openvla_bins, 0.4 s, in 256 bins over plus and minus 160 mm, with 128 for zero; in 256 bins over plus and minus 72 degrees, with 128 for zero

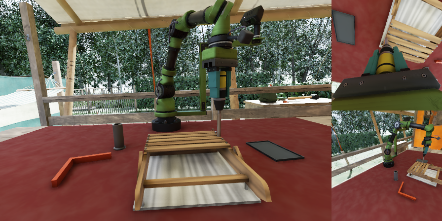R 159 -52 454, 5 99 16, -86 12 -50, 34. Camera 243, -5 -99 -16

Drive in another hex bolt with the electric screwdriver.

143 122 137 119 126 142 65
